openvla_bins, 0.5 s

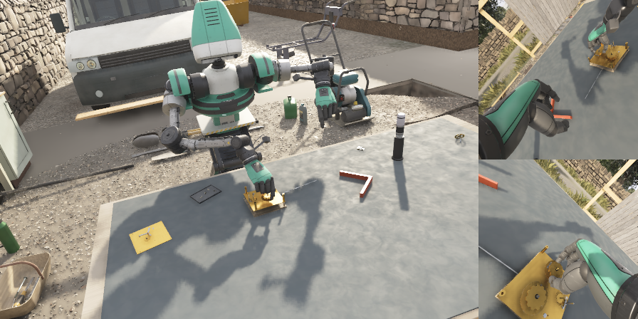R 108 129 1293, 20 86 46, 49 32 -81, 18, tips 15 24 124, 15 70 125, 6 45 63, -10 43 56, -22 42 51. L 333 -151 1384, 14 87 47, 9 -49 87, 29, tips 15 -16 124, 15 -77 125, 6 -43 74, -10 -40 66, -21 -39 59. Base. Camera 1563, -14 -87 -47

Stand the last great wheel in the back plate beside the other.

128 128 129 128 128 128 9 128 128 128 128 128 128 128 128 128 128 128 128 128 128 128 128 128 128 128 128 128 76 128 128 128 128 128 128 128 128 128 128 128 128 128 128 128 128 128 128
